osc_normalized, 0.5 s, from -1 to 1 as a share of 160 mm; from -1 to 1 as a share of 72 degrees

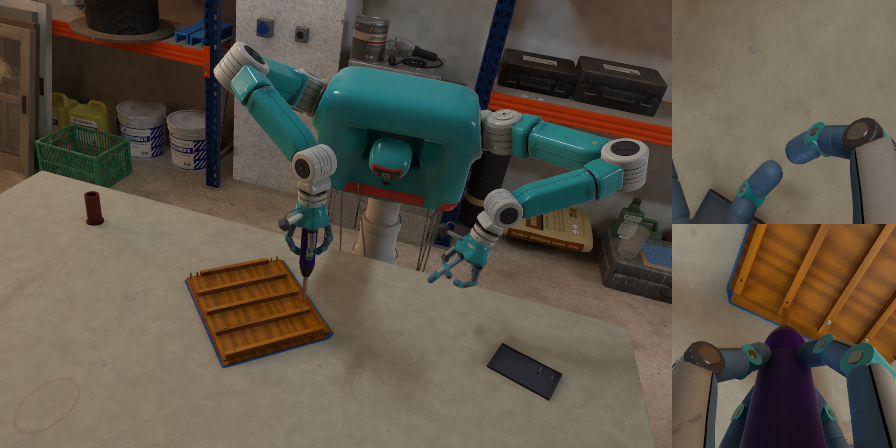R 483 -125 199, -1 3 -100, -94 -35 0, 29, tips 0 -21 123, 21 0 122, 0 22 122, -21 0 122. L 391 207 134, 15 -32 -94, -65 -75 15, 9, tips 0 11 111, 96 0 108, 0 -11 111, -97 0 108. Base. Camera 1486 69 915, -84 -12 -53, -21 97 12

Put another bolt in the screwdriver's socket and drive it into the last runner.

[0.001, 0.001, -0.009, -0.004, -0.004, -0.001, 0.78, 0.000, 0.000, 0.000, -0.006, 0.000, 0.000, 0.000, 0.000, 0.000, 0.000, 0.000, 0.000, 0.245, 0.689, -0.069, 0.108, 0.091, 0.177, 0.86, 0.000, 0.000, 0.000, 0.000, 0.000, 0.000, 0.000, 0.000, 0.000, 0.000, 0.000, 0.000, 0.000, 0.000, 0.000]
